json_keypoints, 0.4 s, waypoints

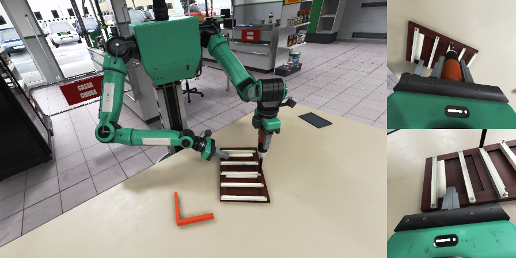R 533 67 22, 43 73 -53, 86 -50 0, 0. L 691 136 184, 0 -1 -100, 95 -30 0, 36. Base. Camera 1122 -288 643, -79 28 -55, 40 91 -11
{"right": {"points": [481.5, -21.2, 85.4, 524.2, 71.9, 22.1, 541.5, 61.9, 22.2]}, "left": {"points": [691.3, 136.8, 304.3, 718.0, 127.6, 184.4, 664.8, 144.6, 184.3]}, "base": [0.0, 0.0, 0.000]}

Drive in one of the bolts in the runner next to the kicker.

{"right": {"points": [479.3, -25.7, 67.5, 520.1, 63.9, -1.8, 537.4, 53.8, -1.8]}, "left": {"points": [692.2, 136.8, 300.3, 714.3, 128.6, 180.4, 670.5, 142.6, 180.2]}}
